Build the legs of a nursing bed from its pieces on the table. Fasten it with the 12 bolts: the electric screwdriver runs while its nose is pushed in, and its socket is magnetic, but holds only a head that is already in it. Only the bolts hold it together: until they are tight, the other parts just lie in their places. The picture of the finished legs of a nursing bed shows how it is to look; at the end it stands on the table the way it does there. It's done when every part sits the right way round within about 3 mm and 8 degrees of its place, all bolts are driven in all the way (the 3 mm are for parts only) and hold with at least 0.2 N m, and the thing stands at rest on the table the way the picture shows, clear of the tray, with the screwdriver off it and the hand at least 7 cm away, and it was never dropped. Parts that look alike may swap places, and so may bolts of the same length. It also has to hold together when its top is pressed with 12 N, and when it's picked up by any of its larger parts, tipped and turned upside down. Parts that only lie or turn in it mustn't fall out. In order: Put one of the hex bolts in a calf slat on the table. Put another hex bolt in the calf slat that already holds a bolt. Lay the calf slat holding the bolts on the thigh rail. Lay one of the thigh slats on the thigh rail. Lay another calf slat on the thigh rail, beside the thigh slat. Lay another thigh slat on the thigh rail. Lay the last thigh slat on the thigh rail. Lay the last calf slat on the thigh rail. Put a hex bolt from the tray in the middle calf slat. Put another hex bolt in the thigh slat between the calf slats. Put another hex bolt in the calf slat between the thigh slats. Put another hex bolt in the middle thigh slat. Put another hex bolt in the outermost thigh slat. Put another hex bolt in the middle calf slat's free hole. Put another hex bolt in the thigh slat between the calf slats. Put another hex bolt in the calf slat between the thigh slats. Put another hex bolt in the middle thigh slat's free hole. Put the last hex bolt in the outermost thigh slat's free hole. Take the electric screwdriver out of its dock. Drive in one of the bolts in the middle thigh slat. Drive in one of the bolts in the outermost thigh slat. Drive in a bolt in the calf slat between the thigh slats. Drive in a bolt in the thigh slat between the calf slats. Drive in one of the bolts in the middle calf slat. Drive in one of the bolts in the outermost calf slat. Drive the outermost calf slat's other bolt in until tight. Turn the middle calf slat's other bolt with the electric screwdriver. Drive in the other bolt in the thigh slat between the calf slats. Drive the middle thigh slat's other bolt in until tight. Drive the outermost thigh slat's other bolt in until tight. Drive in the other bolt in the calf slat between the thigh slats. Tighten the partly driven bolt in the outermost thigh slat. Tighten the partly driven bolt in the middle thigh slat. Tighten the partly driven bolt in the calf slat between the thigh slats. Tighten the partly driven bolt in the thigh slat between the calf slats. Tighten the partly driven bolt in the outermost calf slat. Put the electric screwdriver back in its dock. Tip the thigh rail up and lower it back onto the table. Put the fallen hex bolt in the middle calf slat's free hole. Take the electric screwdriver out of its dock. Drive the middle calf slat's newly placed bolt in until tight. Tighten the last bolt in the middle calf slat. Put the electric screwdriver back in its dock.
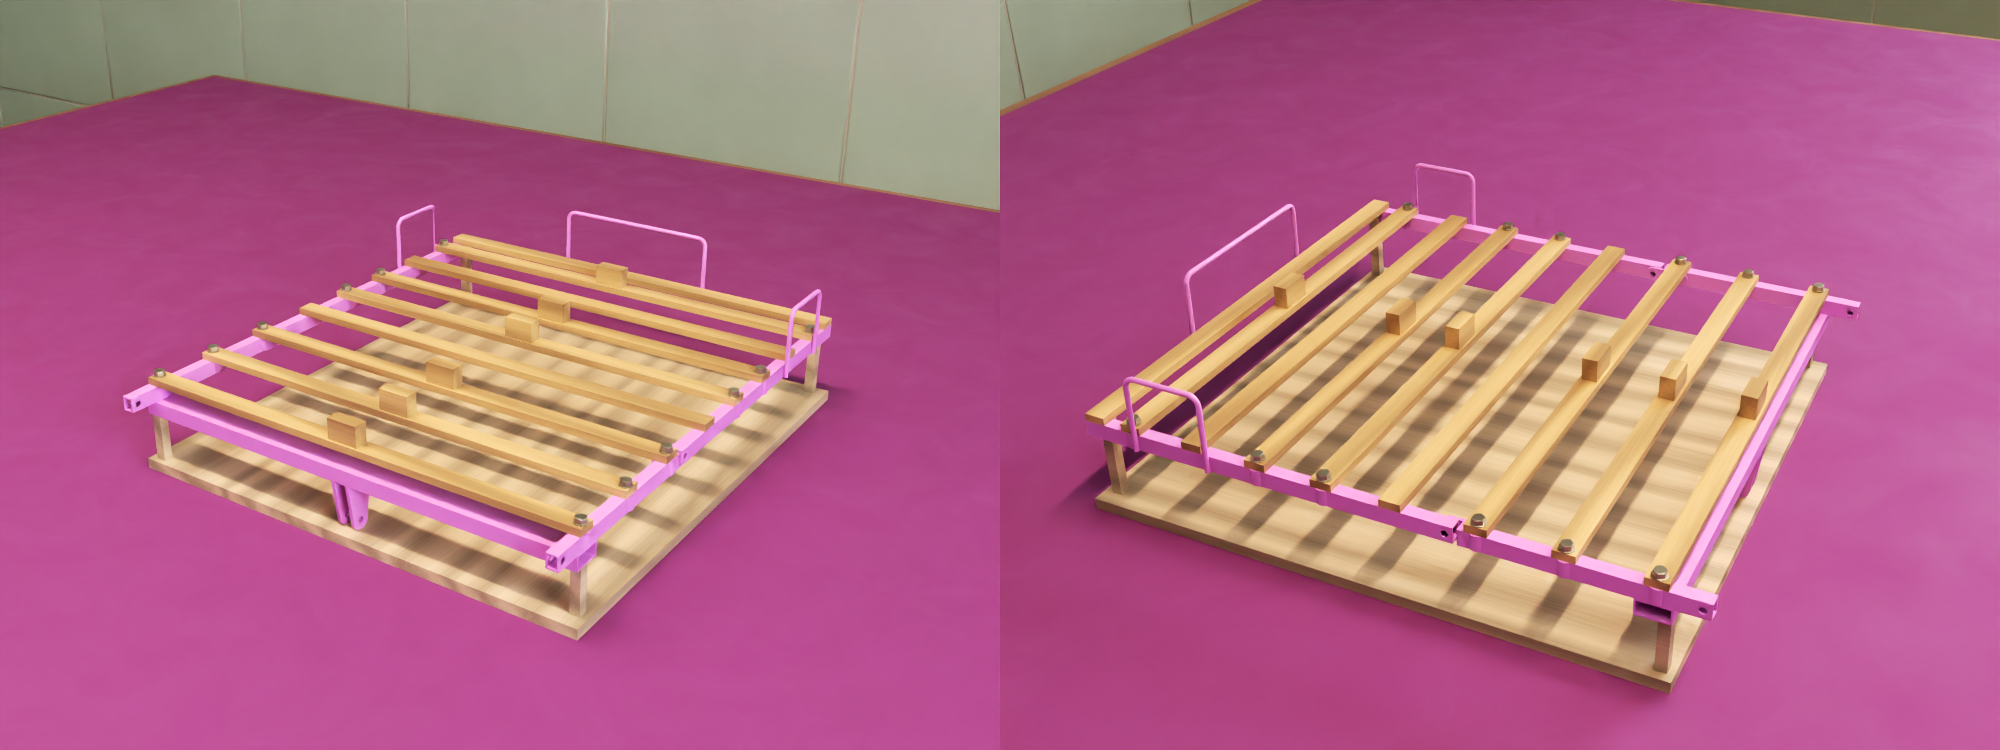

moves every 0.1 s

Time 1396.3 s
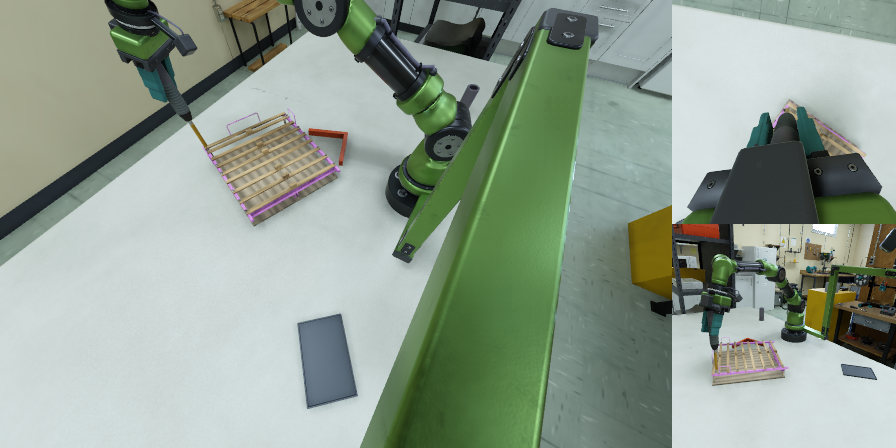C561 R403576378469595505515499599035e497530359

hold
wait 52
R500499499
R501500498
R502500496
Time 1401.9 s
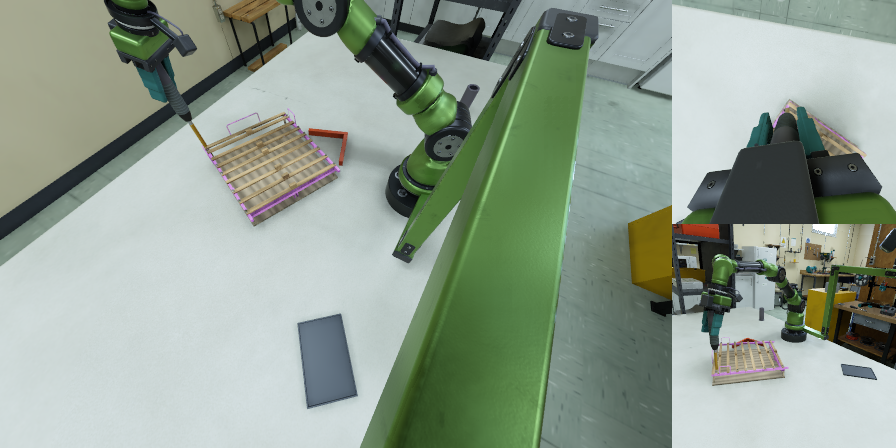C561 R403576378469595506515499599035e497529359

R502501495
R501501495
R501501497
R500501498
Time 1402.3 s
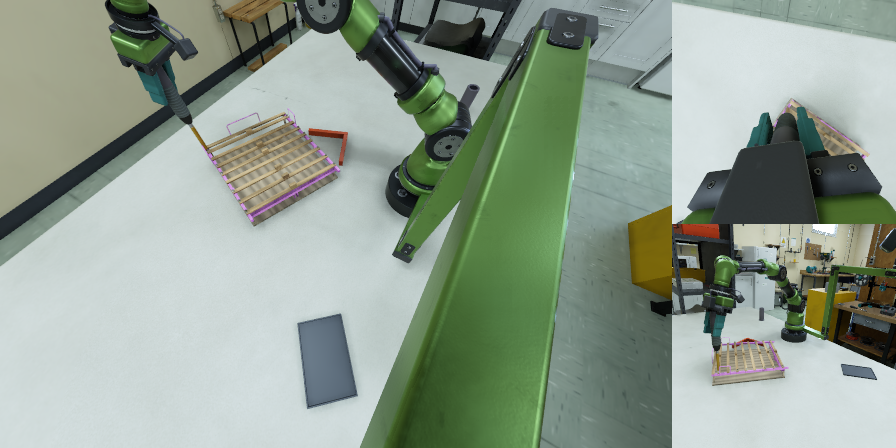C561 R404577376469595506515499599035e498528358

R500501499
R500502500
R500502500
hold
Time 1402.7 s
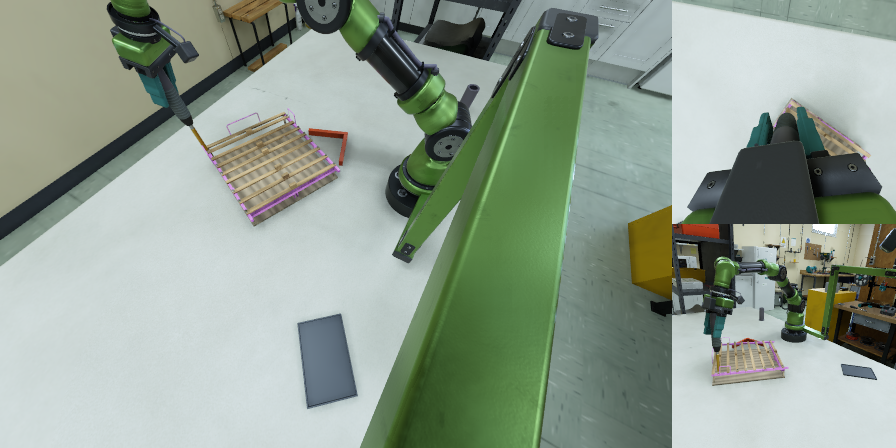C561 R404578376469595506515499599035e498528358

R501500500
hold
R501499501
R501499502
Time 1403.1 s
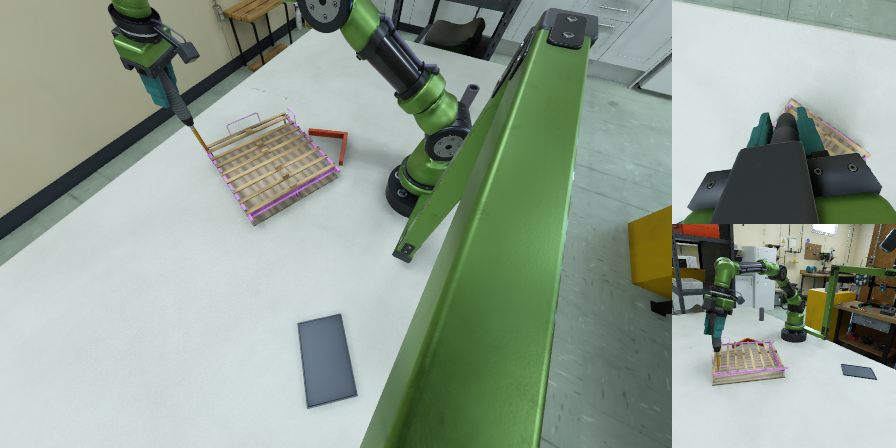C561 R404578376469595505515499599035e498528358

R501499504
R501498504501500499500
R501496504
R501495501
